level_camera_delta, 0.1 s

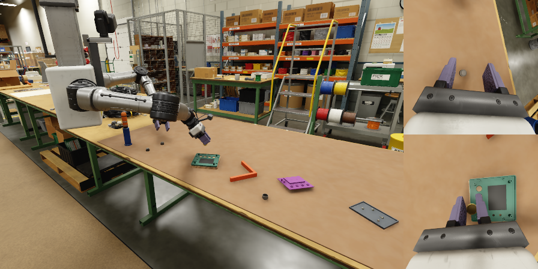R 15 435 1085, 60 80 -5, -11 1 -99, 22. L -253 430 1301, 26 60 -76, -83 -27 -50, 56. Base. Camera 537, -1 35 94, 100 2 0

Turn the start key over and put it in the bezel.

R516507490500486488493 L495508493506508490502 B500500500
